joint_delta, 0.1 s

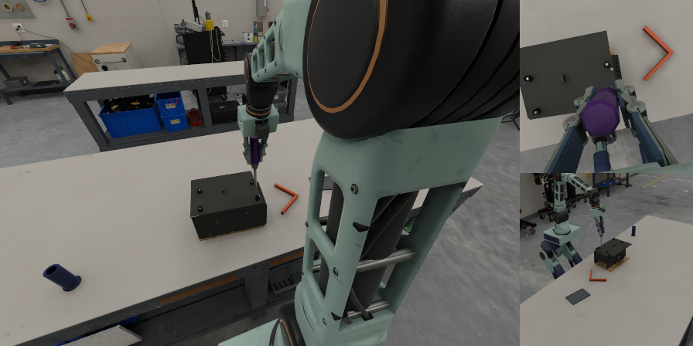R joints 3 4 -3 106 2 56 -7, 499 -43 319, 25 0 -97, 0 -100 0, 27. Torso joints 305. Base. Camera 1 108 691, 72 -25 -65, -32 -95 0

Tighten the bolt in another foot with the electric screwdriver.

R502556500435508502495473
